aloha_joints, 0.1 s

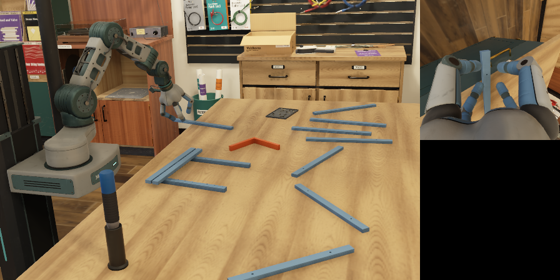R joints -106 39 31 101 -3 19 40, 210 653 799, 15 47 -87, 85 38 35, 52, tips 0 -37 155, 33 0 155, 0 33 155, -33 0 155. Torso joints 472. Base. Camera 1007 -1332 1400, -30 90 -32, 95 30 -5
[-1.849, 0.688, 0.538, 1.764, -0.053, 0.324, 0.701, 0.32, 0.000, -0.037, 0.155, 0.033, 0.000, 0.155, 0.000, 0.033, 0.155, -0.033, 0.000, 0.155, 0.472, 0.000, 0.000, 0.000]

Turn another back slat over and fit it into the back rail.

[-1.689, 0.514, 0.671, 1.383, -0.034, 0.827, 0.703, 0.32, 0.000, -0.041, 0.157, 0.041, 0.000, 0.158, 0.000, 0.041, 0.158, -0.041, 0.000, 0.158, 0.472, 0.000, 0.000, 0.000]
